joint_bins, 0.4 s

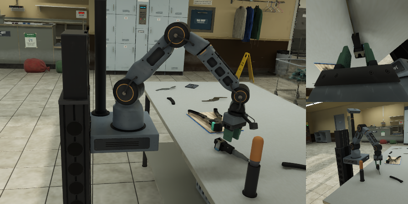R joints 25 32 103 4 49 35, 468 -178 80, -4 7 -100, -88 -47 1, 37. Torso joints 430. Base. Camera -88 -1257 567, 19 94 -29, 98 -18 5

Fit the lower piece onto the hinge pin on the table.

128 133 129 128 122 128 101 128 128 128 128
